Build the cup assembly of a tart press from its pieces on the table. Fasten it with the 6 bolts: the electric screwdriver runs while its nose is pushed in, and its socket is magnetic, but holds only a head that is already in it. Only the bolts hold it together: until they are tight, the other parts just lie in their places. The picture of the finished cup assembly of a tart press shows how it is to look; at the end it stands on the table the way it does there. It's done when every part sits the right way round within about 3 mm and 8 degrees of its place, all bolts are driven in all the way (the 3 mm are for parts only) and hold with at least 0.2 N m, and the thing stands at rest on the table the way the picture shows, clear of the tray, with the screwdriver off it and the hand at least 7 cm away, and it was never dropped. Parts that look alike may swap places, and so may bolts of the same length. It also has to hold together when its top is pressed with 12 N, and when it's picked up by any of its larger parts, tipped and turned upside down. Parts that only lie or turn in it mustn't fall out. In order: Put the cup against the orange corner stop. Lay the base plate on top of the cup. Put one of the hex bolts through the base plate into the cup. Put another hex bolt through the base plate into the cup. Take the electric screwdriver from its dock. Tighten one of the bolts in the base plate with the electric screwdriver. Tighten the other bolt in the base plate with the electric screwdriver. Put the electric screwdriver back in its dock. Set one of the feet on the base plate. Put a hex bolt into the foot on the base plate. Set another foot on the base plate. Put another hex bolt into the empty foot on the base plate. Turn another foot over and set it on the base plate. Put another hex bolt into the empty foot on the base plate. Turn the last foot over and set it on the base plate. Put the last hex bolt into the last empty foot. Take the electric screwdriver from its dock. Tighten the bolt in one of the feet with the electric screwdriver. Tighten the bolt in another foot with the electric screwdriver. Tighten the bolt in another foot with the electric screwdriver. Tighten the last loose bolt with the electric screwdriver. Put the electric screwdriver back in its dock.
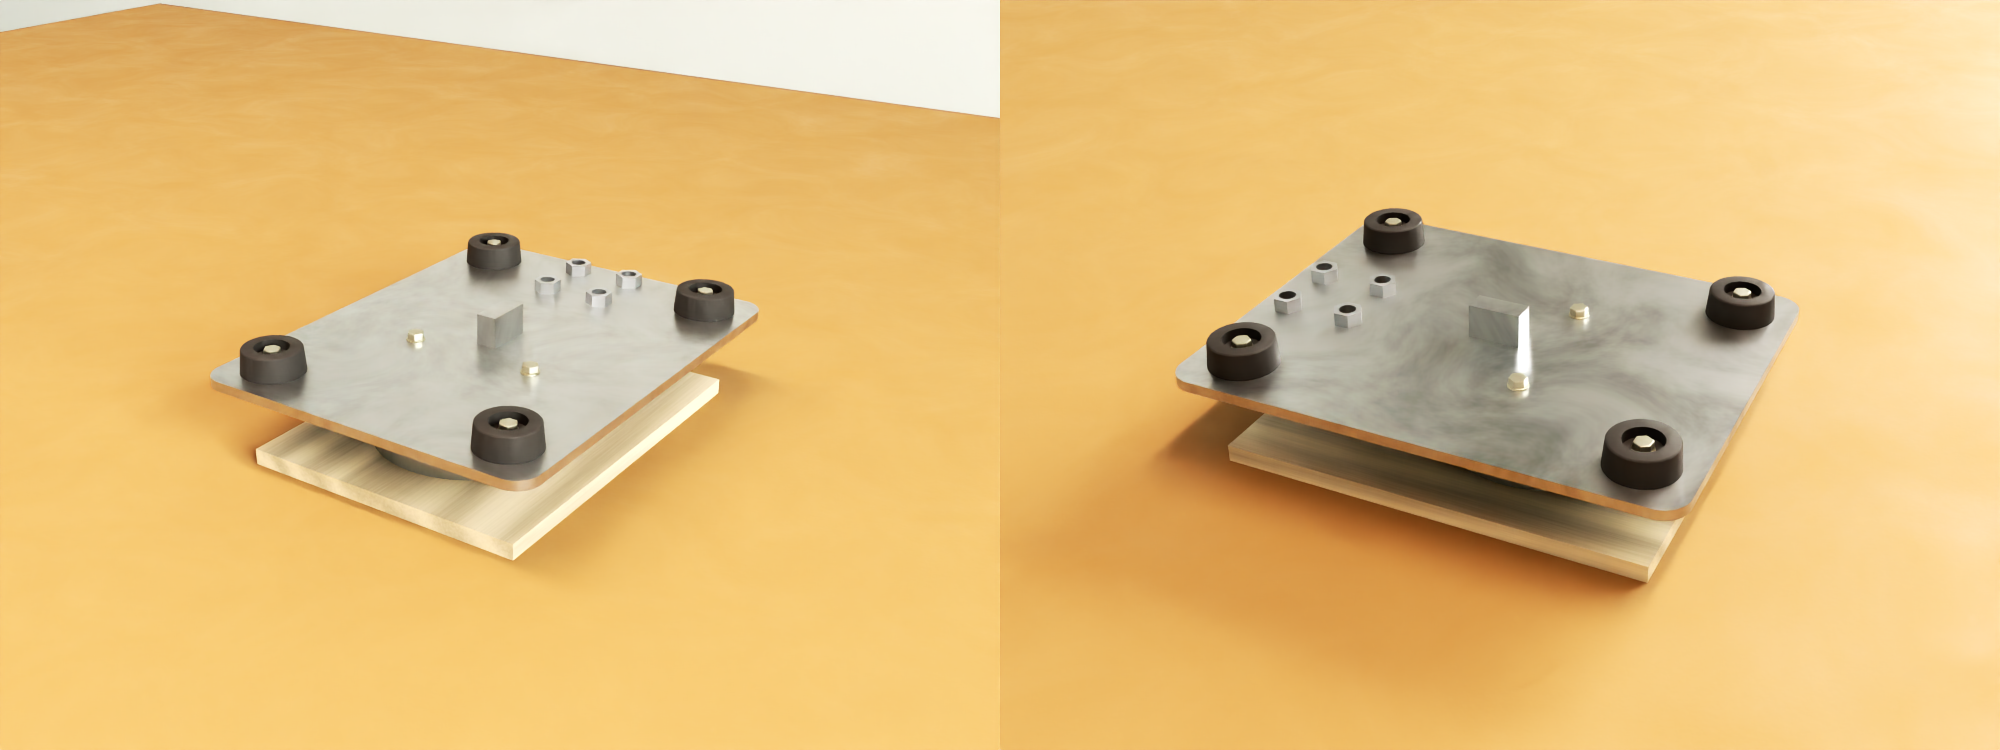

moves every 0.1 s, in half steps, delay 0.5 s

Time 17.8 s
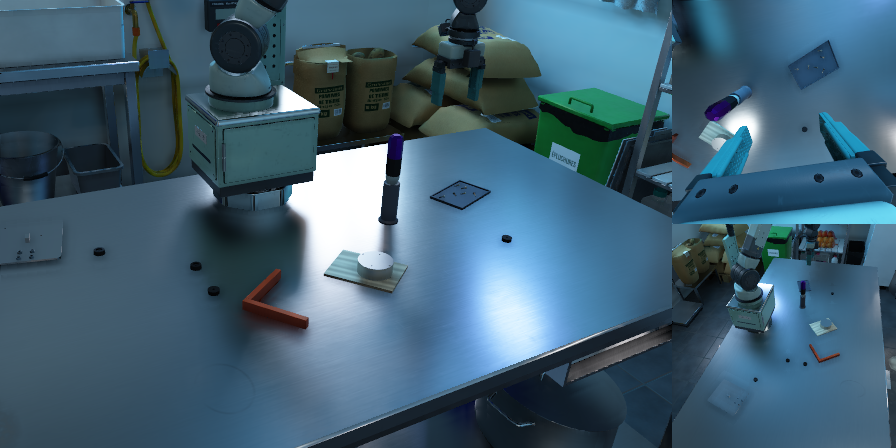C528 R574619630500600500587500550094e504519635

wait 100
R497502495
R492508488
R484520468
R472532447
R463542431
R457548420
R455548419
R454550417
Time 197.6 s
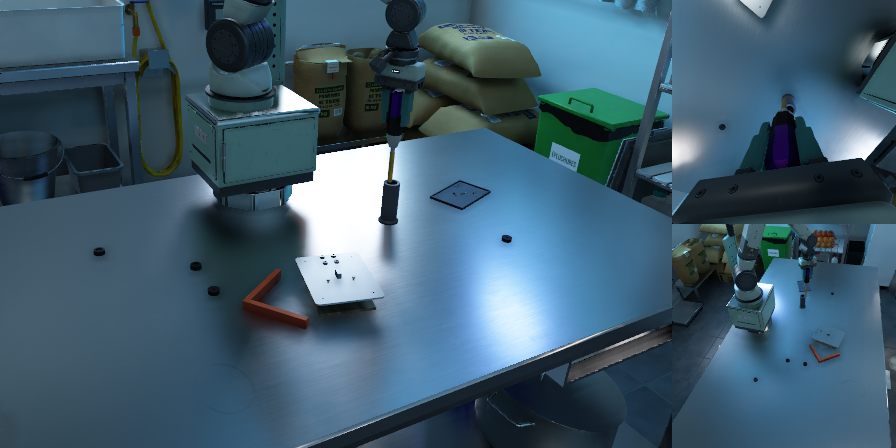C528 R538626604500600500412500548032e484509624

R472516400500526500500
R474516401500526500500
R472516400500526500500
R470516400498528500500e510530451
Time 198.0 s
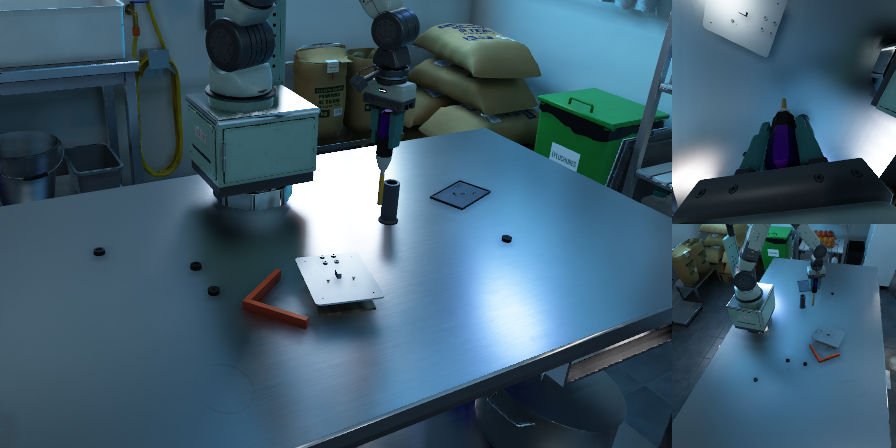C528 R532630583500600500424500565032e485512615

R472516408498526500500
R474514417500522500500
R481510433500518500500
R490506459498512500500
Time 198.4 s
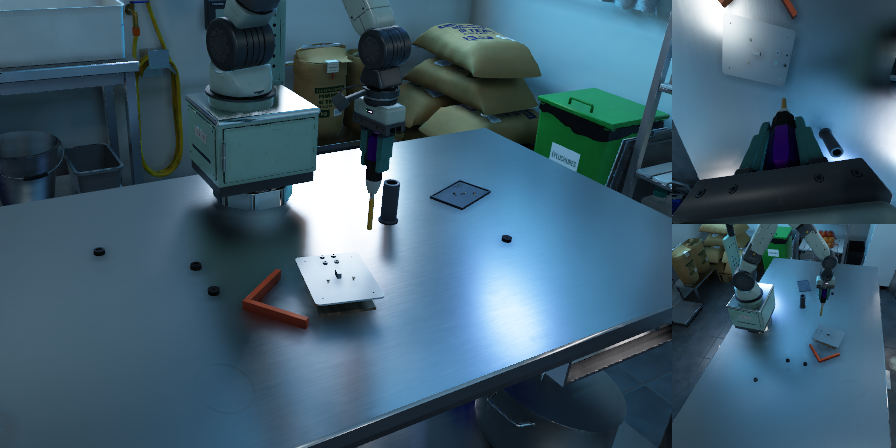C528 R526634561500600500439500579032e487517604

R494502478
hold
hold
hold
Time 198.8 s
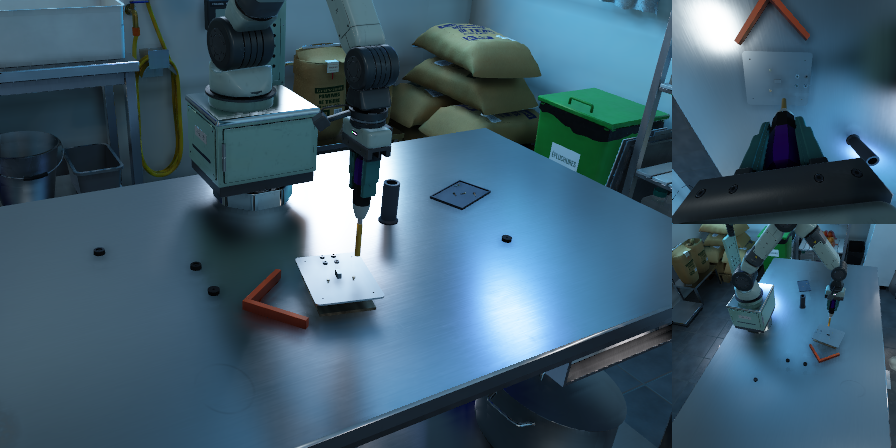C528 R520638541501600500454500589032e488524593

hold
hold
hold
hold
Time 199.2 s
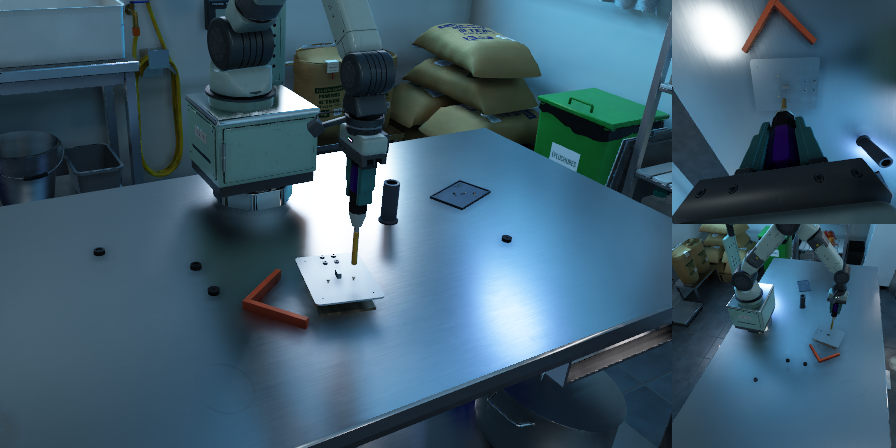C528 R518639537501600499457501590032e488526590

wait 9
R500498498
R500502488
R500506482
R499512484
R500514490
R501510494500502500500
R500506498
hold
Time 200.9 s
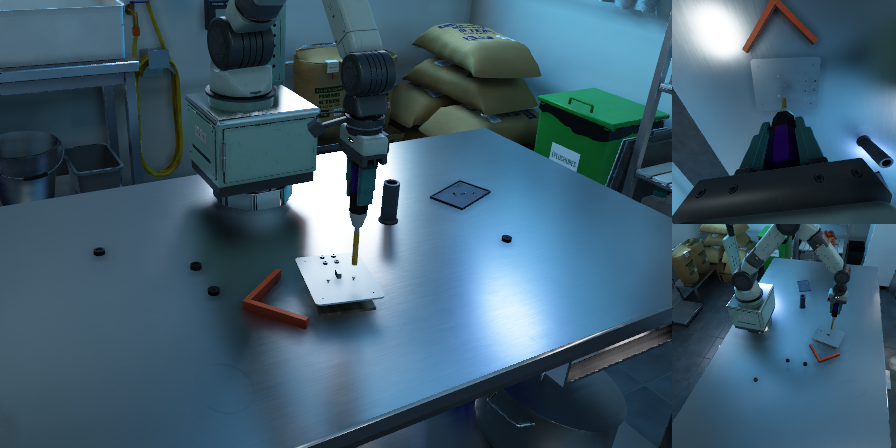C528 R519639536501600499457501590032e488526589

hold
hold
hold
hold
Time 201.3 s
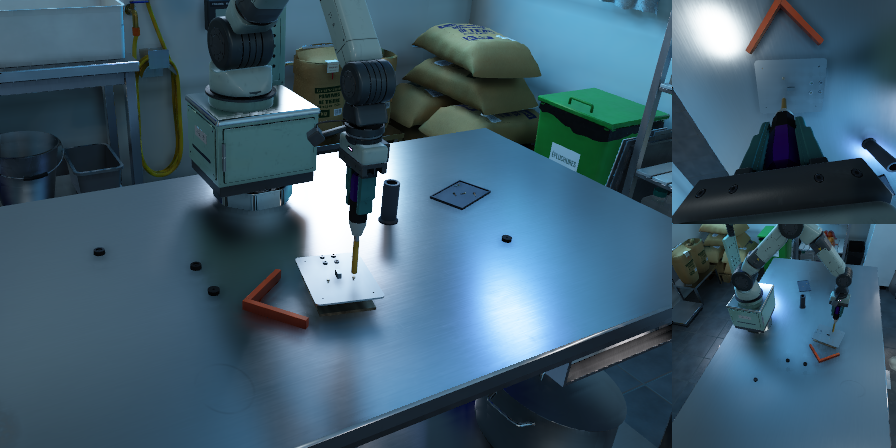C528 R519642533501600500458501591032e489529587

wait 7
R500500500
R500502500
R500506500
R500506500
R500506500
R500506500
R500506500
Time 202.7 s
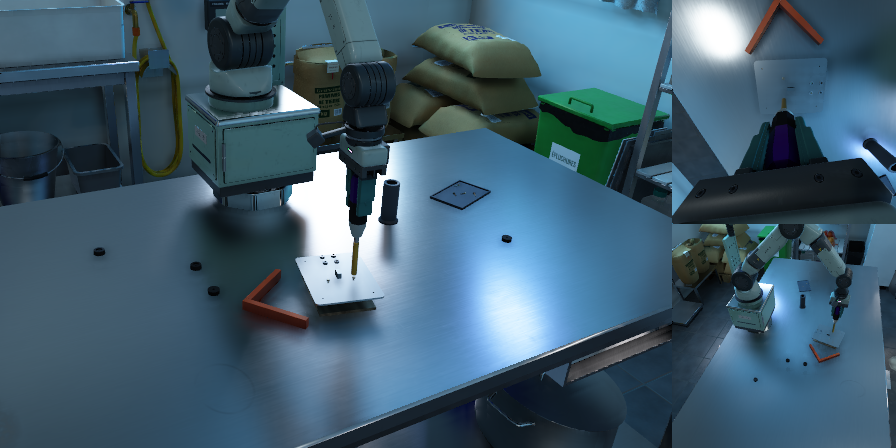C528 R519643533501600500458501591032e489529586

R500498500
hold
hold
hold
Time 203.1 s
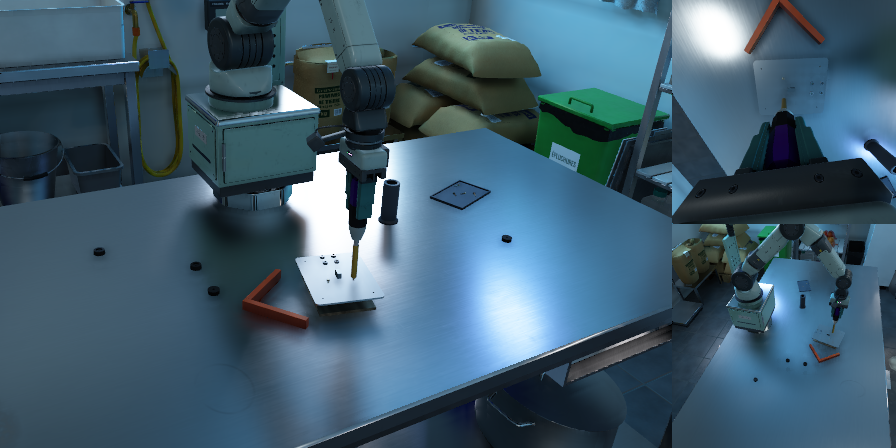C528 R519644533501600500458501591032e489530586

hold
hold
hold
hold
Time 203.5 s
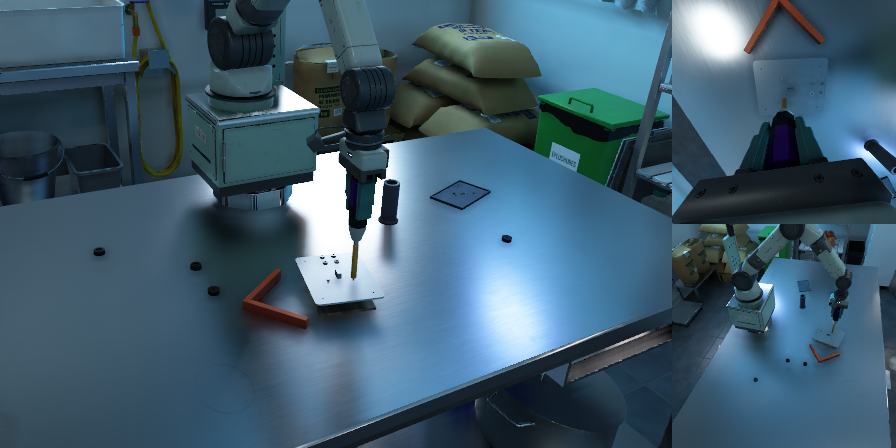C528 R519644534501600500458501591032e489530586

R500502500
R500506500
R500510500
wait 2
R500506500
hold
R500508500
hold
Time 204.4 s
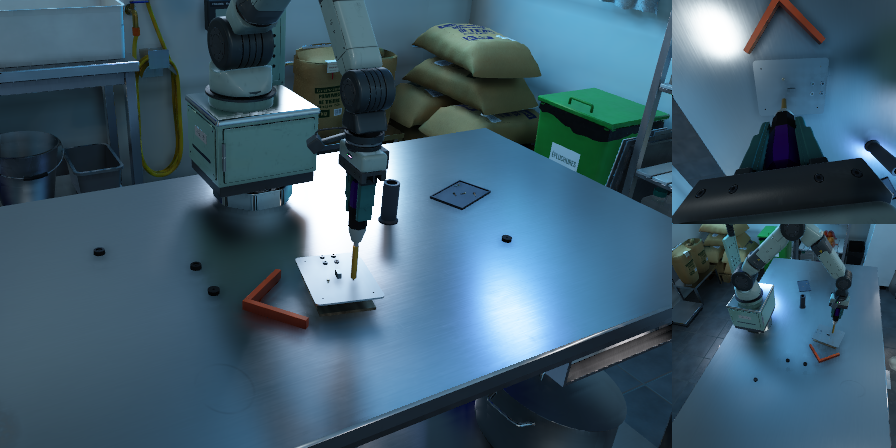C528 R519645533500600500458500591032e489530585

hold
R500508500
hold
hold
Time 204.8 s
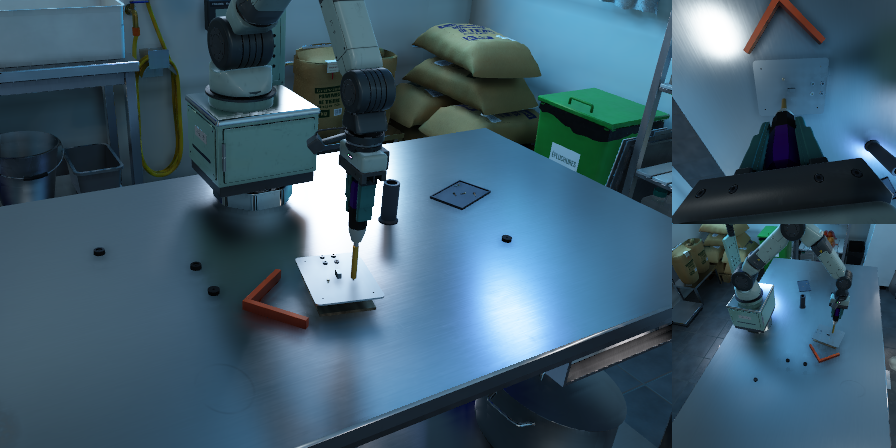C528 R519645533500600500458500591032e490531585

R500508502
hold
hold
R500508500
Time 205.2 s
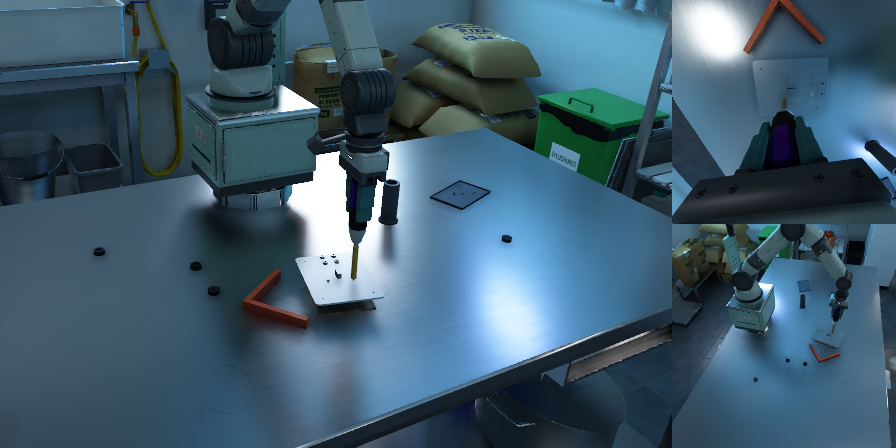C528 R519645533500600500458500591032e490531585

hold
R500508500500500500500
hold
hold
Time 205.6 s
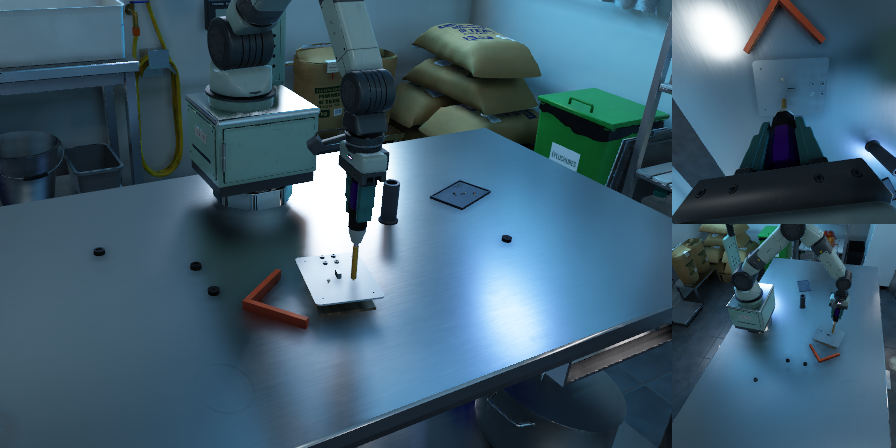C528 R519646533500600500458500591032e490531585

hold
R500508502
hold
hold
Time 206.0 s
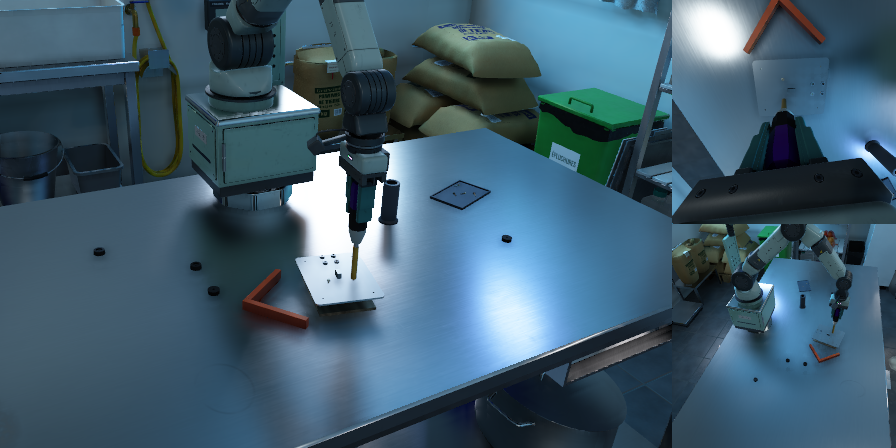C528 R519646533500600500458500591032e490531585

R500508500
hold
hold
R500508502
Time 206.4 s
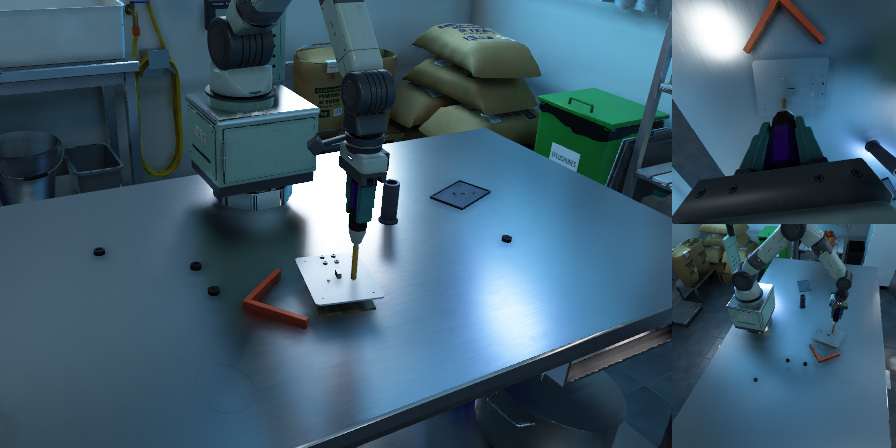C528 R519646533500600500458500591032e490531585

hold
hold
hold
R500508500
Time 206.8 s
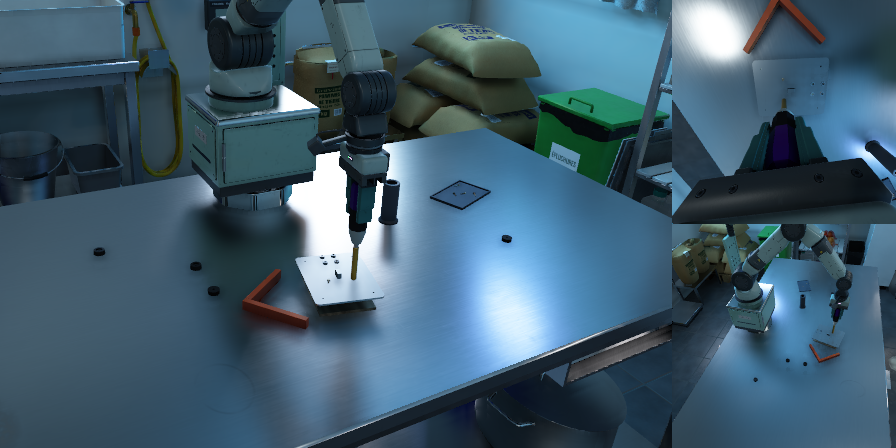C528 R519646533500600500458500591032e490531585

hold
hold
R500508502
hold
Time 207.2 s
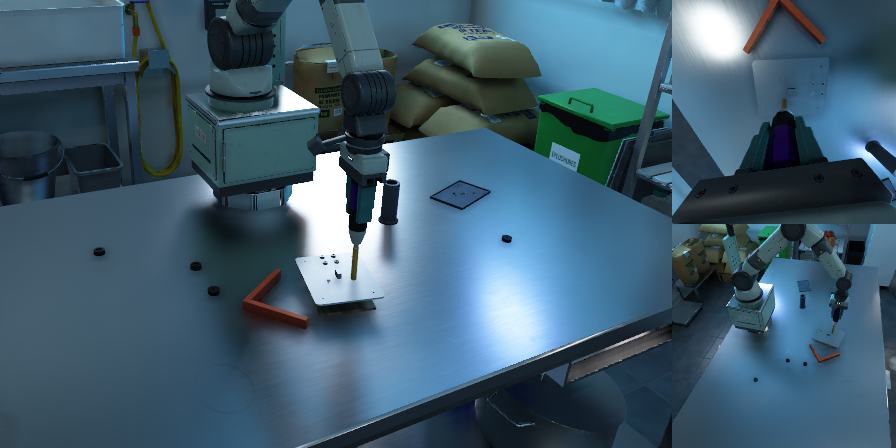C528 R519646533500600500458500591032e490531585

hold
hold
R500508500
hold
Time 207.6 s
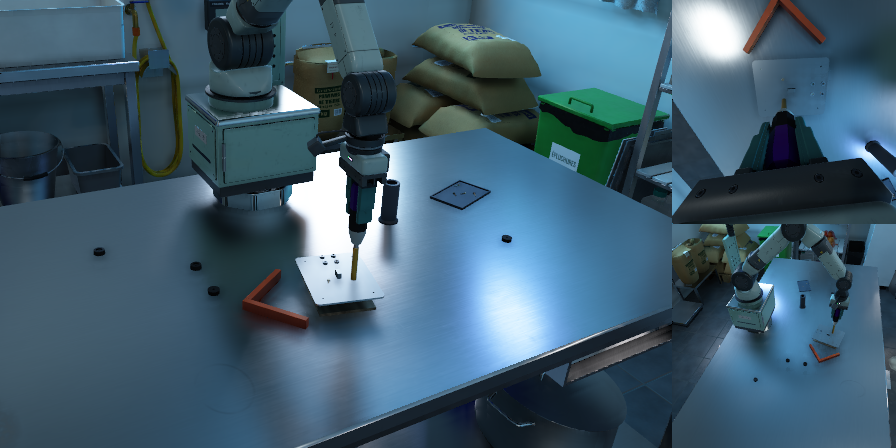C528 R519646533500600500458500591032e490531585

hold
R500508502
hold
hold
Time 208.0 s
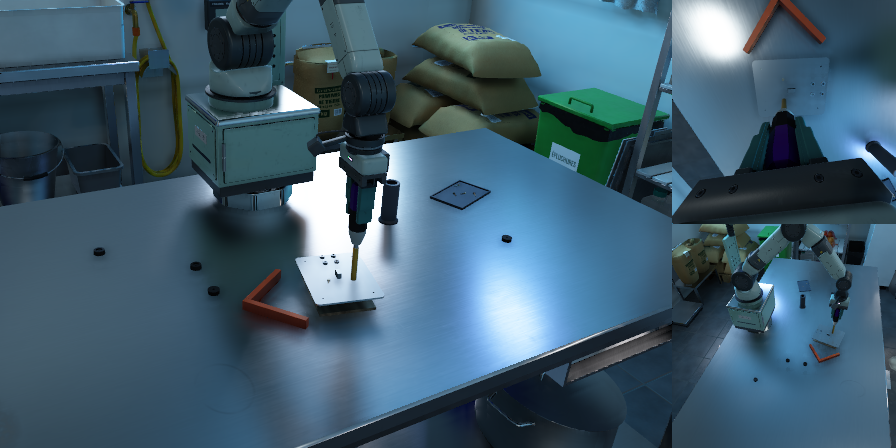C528 R519646533500600500458500591032e490531585

hold
hold
R500508500
hold
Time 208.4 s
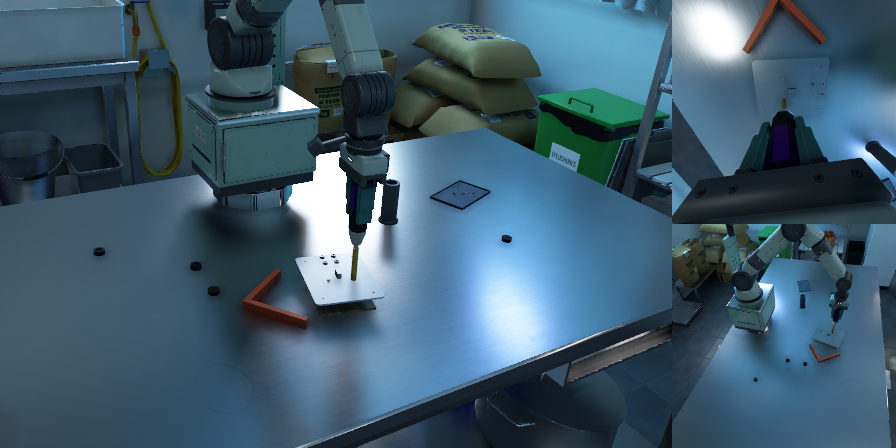C528 R519646533500600500458500591032e490531585

hold
R500508502
hold
hold
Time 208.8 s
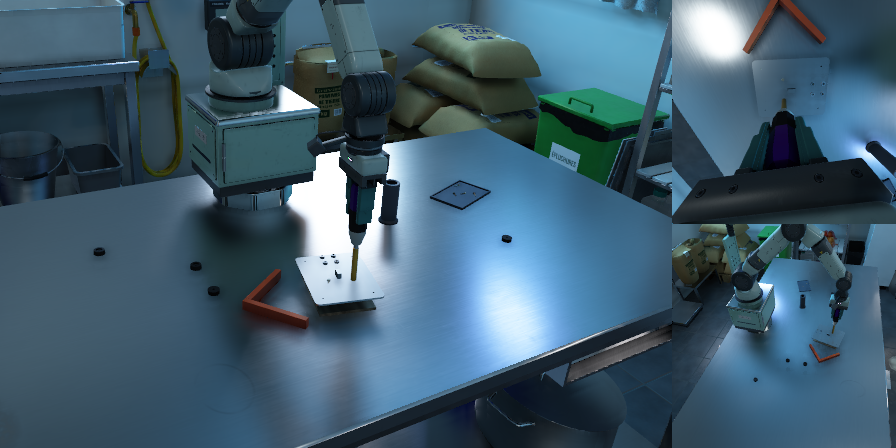C528 R519646533500600500458500591032e490531585

hold
hold
hold
hold
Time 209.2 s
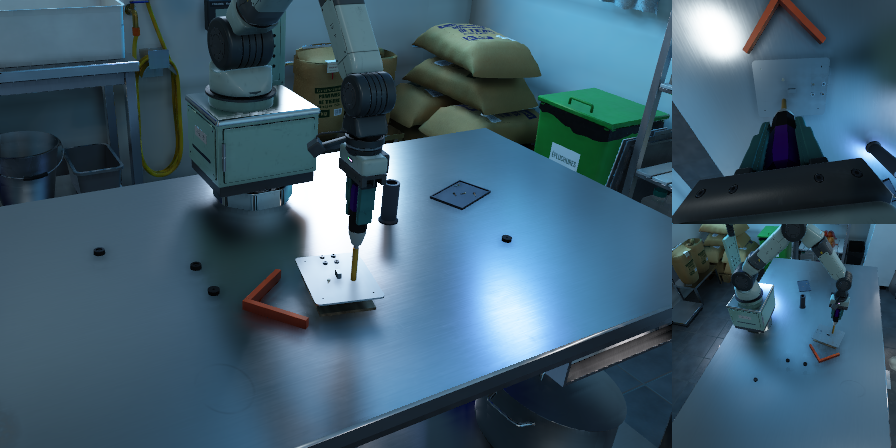C528 R519647533500600500458500591032e490532585

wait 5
Re422510445
hold
hold
R500508500
hold
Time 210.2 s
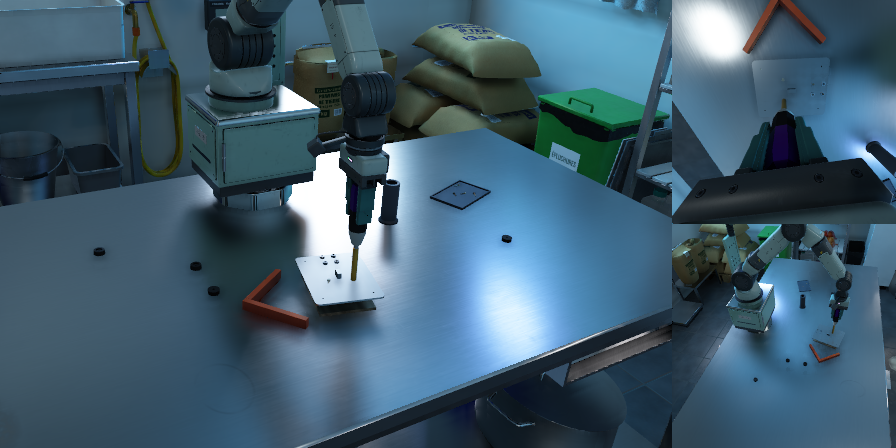C528 R519647533500600500458500591032e490531585

hold
R500508502
hold
hold
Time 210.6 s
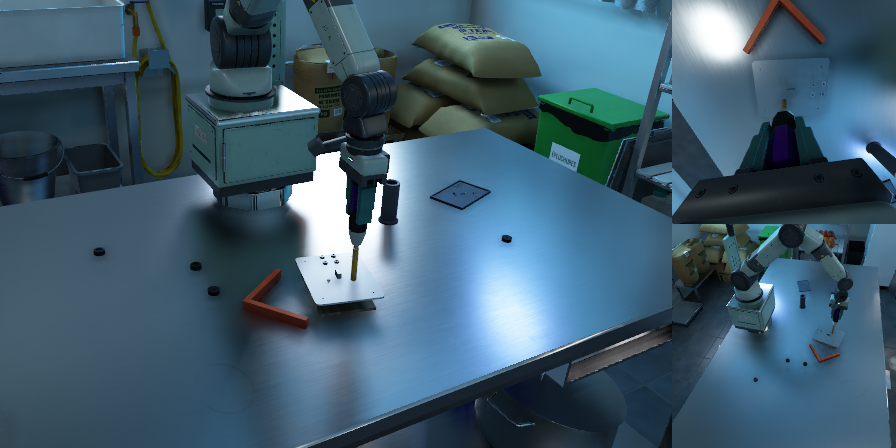C528 R519647533500600500458500591032e480532578

hold
hold
hold
hold
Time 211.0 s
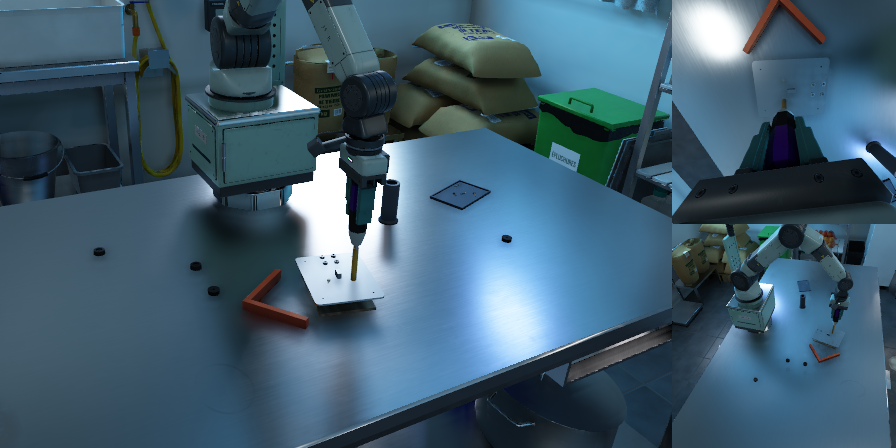C528 R519647533500600500458500591032e480532578

hold
hold
hold
hold
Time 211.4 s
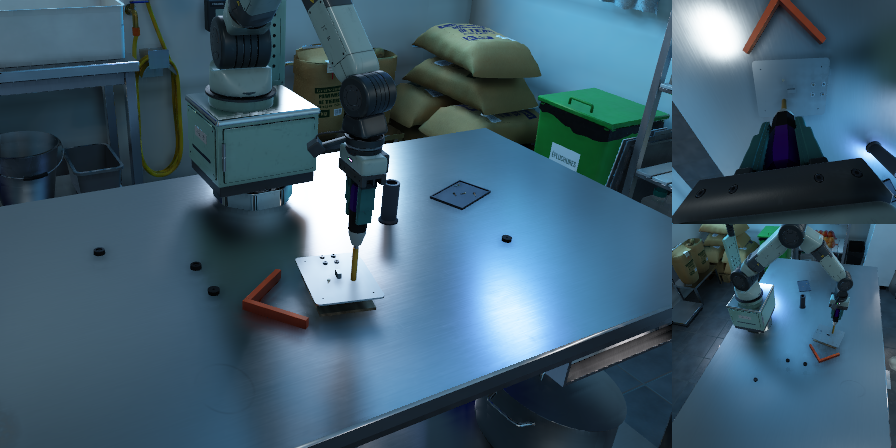C528 R519647533500600500458500591032e480532578

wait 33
R500500502
R500492502
R500484502
R500476500
R495476497
R484486489
R468488477
R457484471
R464486476
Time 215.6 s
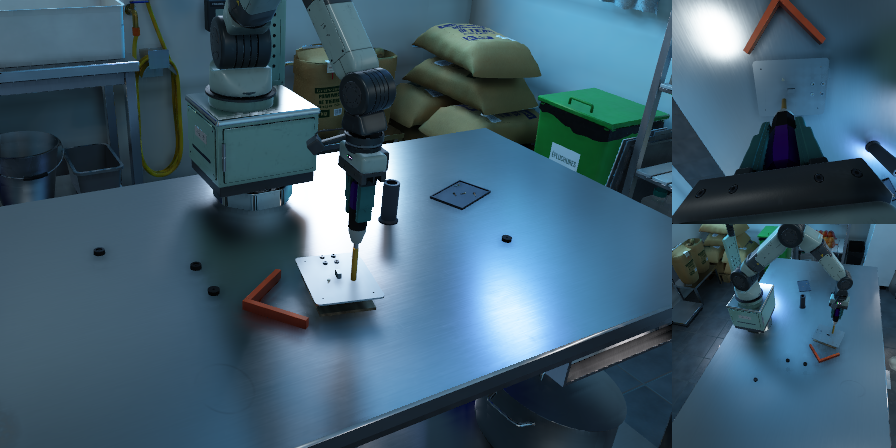C528 R518645533500600499458501591032e479531579

R479492485
R489496492
hold
hold
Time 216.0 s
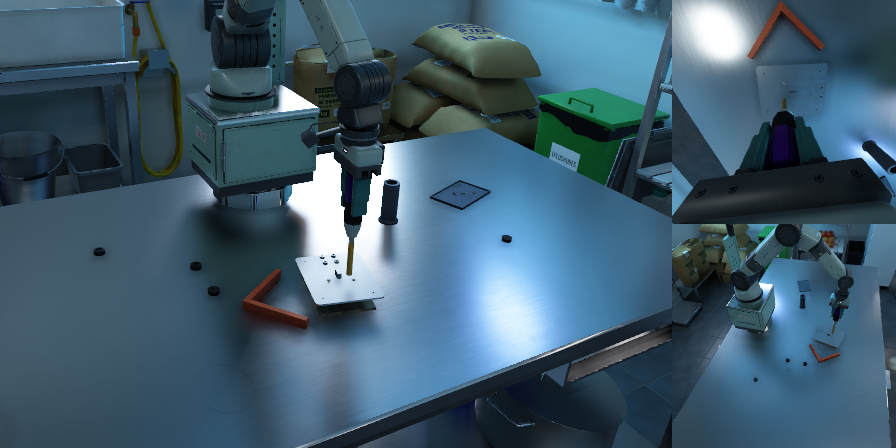C528 R515641531500600500458500591032e476530579

hold
hold
hold
hold
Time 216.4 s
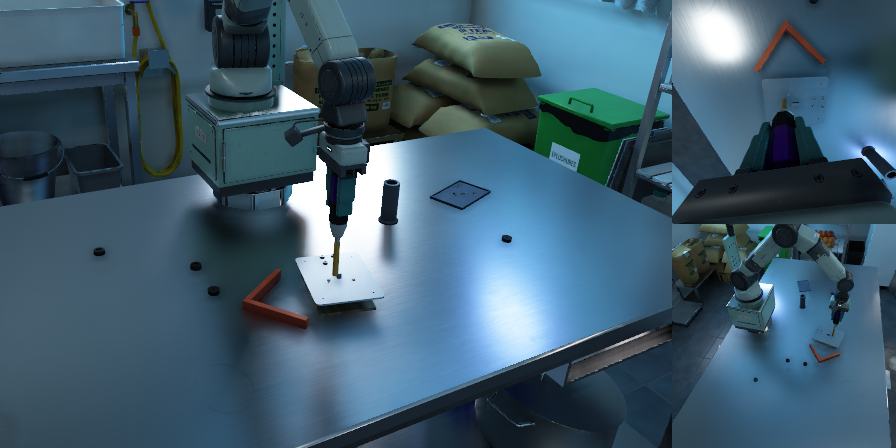C528 R509640527500600500458500591032e473529578

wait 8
R500498502
R494500507
R487502512
R485506511
R490510510
R495508505
R498504502
hold
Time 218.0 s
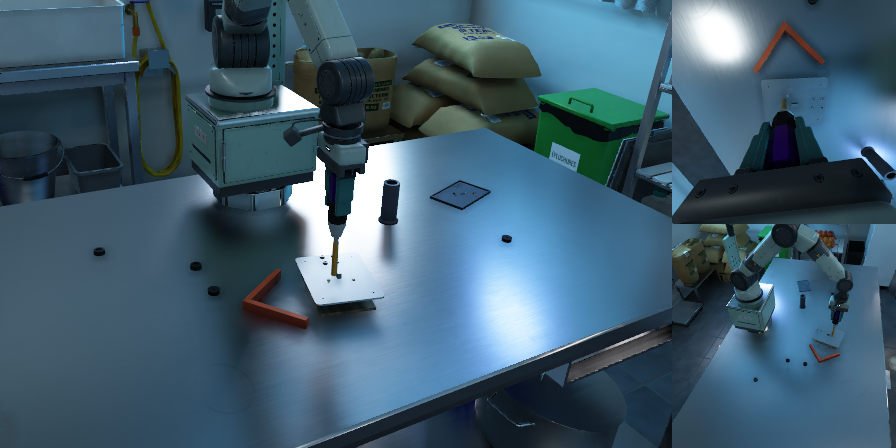C528 R508640528500600500458500591032e473529579

hold
hold
hold
hold
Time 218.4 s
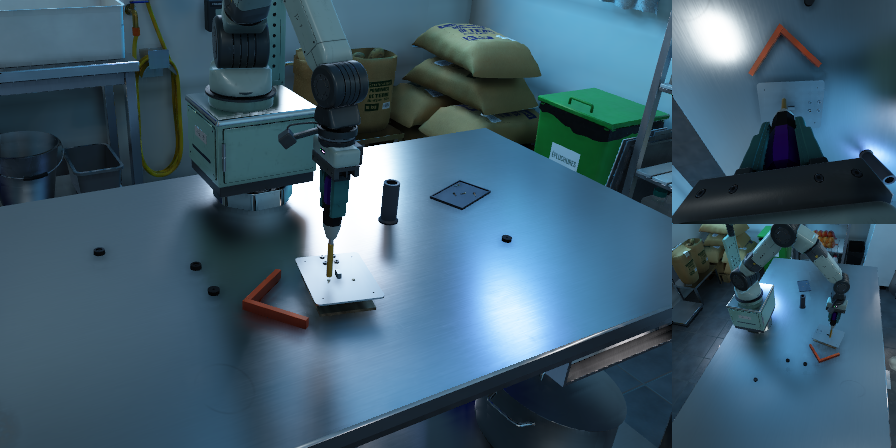C528 R507642530500600500458500591032e472528579

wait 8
R500500500
R500504500
R500506500
R500506500
R500506498
R500506498
R500498500
hold
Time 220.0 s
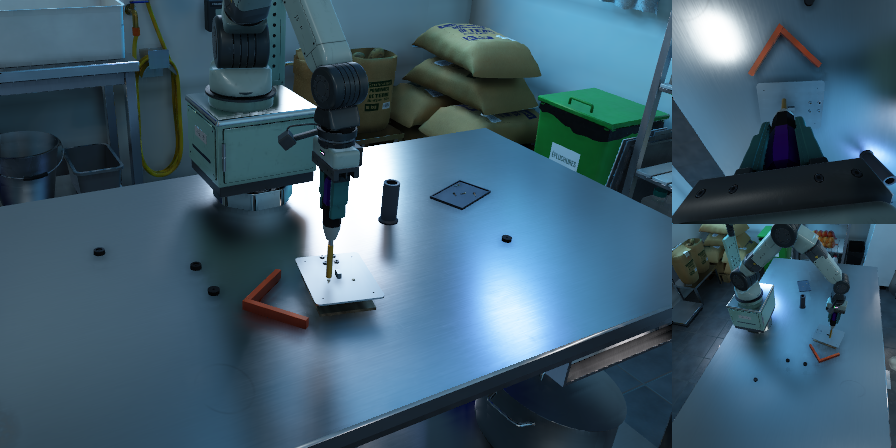C528 R507643530500600500458500591032e472529579

hold
R500498500
hold
hold
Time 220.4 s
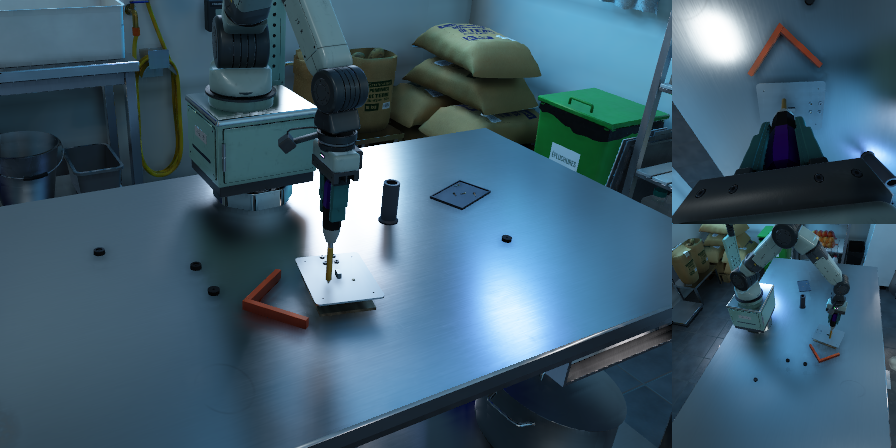C528 R507644530500600500458500591032e472529578

hold
R500500500
R500504500
R500508500
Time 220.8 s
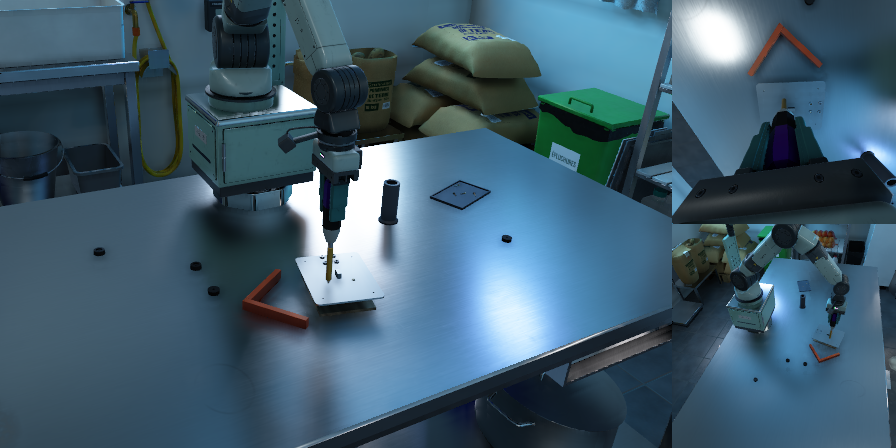C528 R506644530500600500458500591032e472529578

R500508500
R500506500
R500506500
hold
R500506500
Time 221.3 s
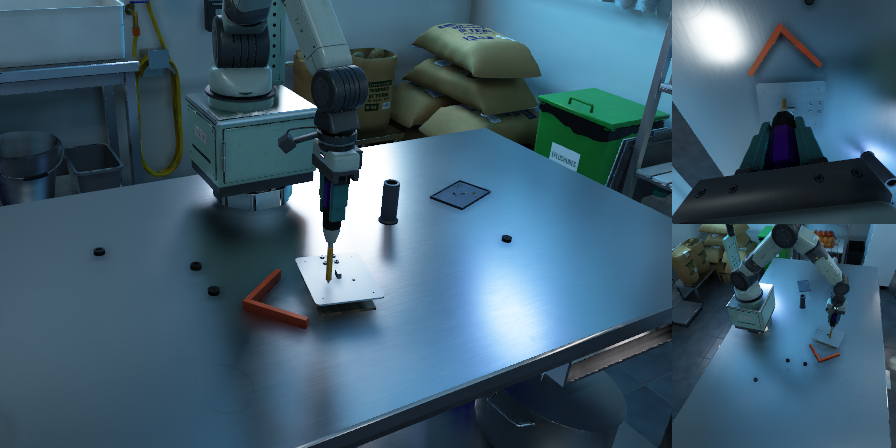C528 R507644530500600500458500591032e472529578

hold
R500506500
R500506500
hold
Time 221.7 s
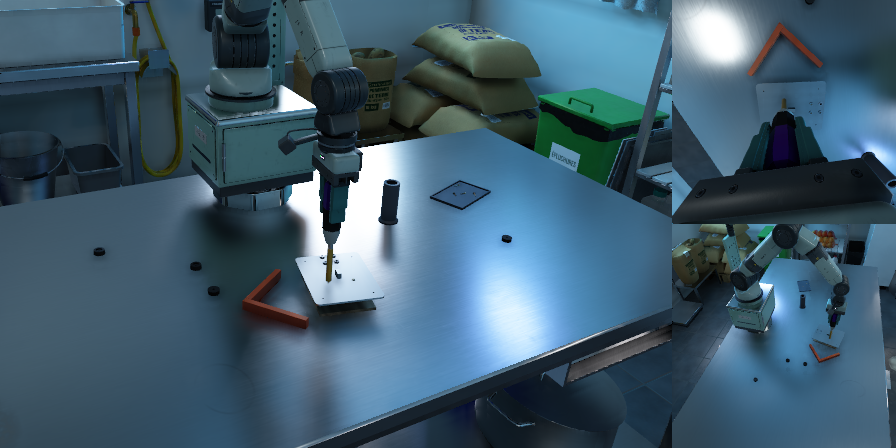C528 R507645530500600500458500591032e472530578

R500508500
hold
hold
hold
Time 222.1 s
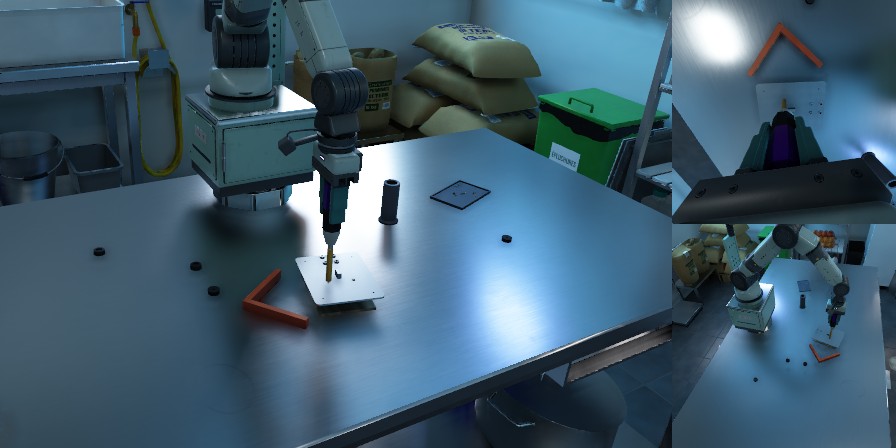C528 R507645530500600500458500591032e473530578

hold
hold
R500508500
hold
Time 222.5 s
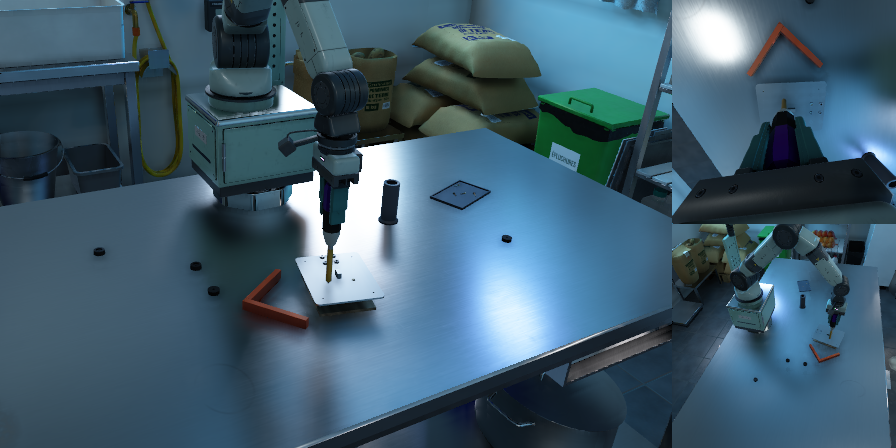C528 R507645530500600500458500591032e473530577

hold
hold
hold
R500508502
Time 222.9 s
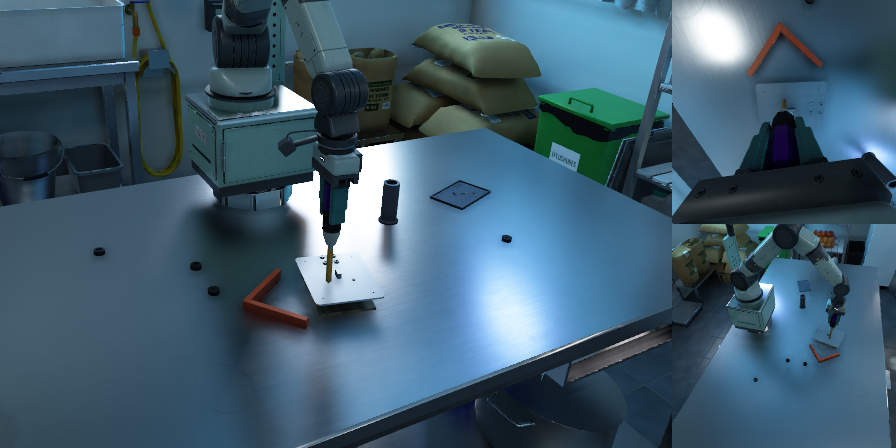C528 R507645530500600500458500591032e473530577

hold
hold
R500506500
hold
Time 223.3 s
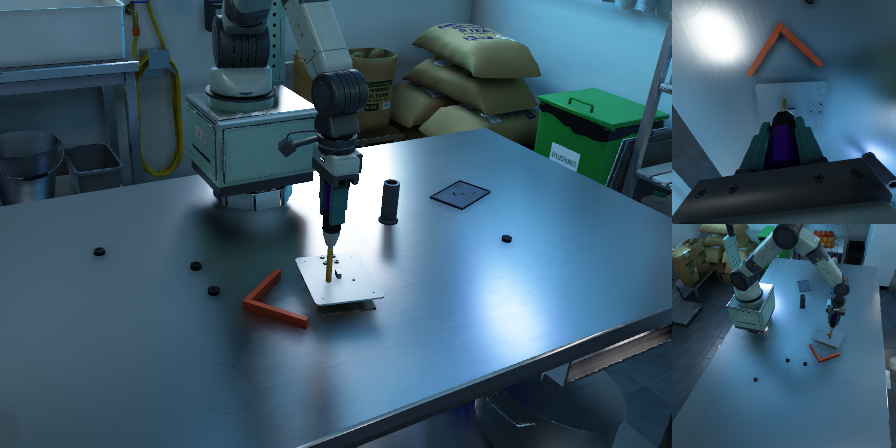C528 R507646530500600500458500591032e473530577

R500508500
hold
hold
hold
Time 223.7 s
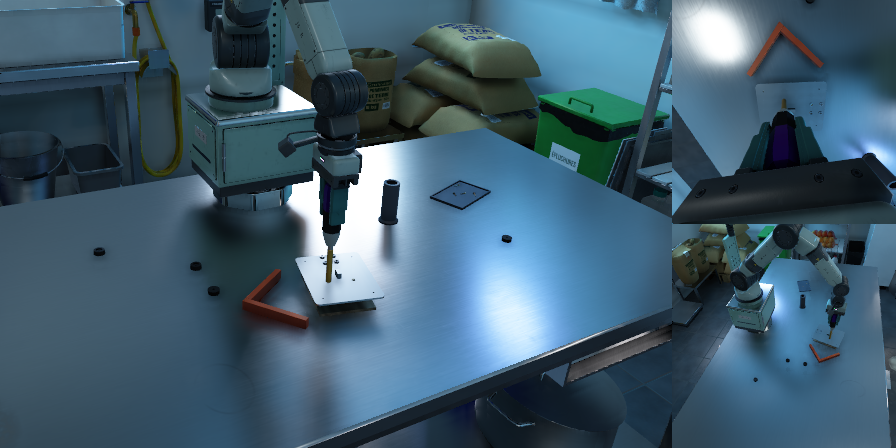C528 R507646530500600500458500591032e473530577

hold
hold
R500508500
hold
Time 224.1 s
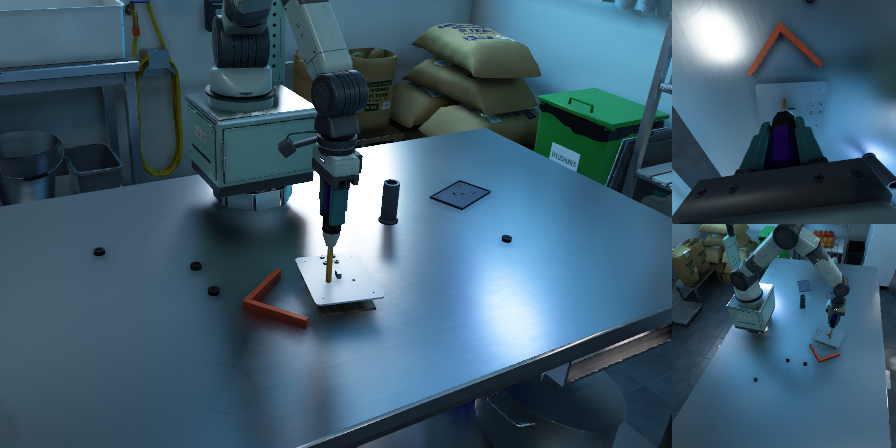C528 R507646530500600500458500591032e473530577

hold
hold
R500508502
hold
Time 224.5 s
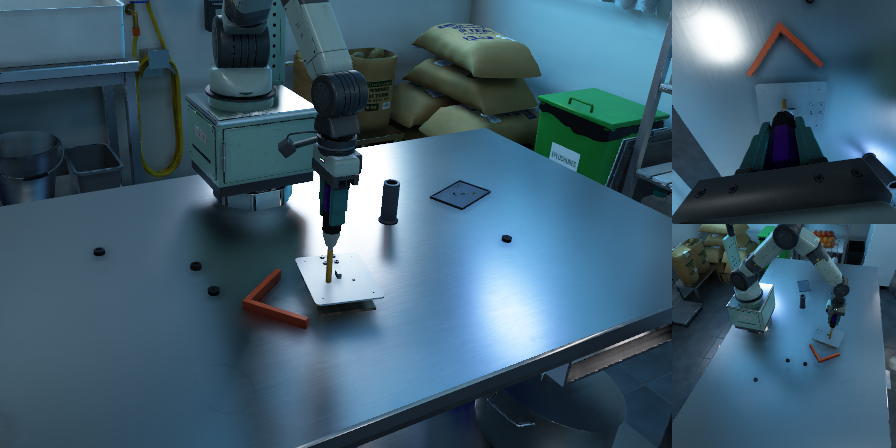C528 R507646530500600500458500591032e473530577

hold
hold
hold
R500508500
